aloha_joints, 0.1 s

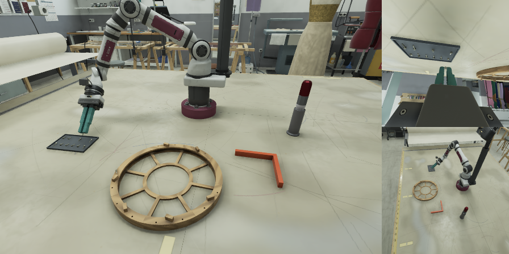R joints 68 54 98 67 56 23, 345 -371 56, 77 7 -64, -9 100 0, 6. Camera 882 136 418, -85 -17 -49, -19 98 -1
[1.181, 0.936, 1.712, 1.175, 0.978, 0.395, 0.08]

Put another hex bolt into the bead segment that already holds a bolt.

[1.049, 0.893, 1.575, 0.811, 0.960, 0.744, 0.00]
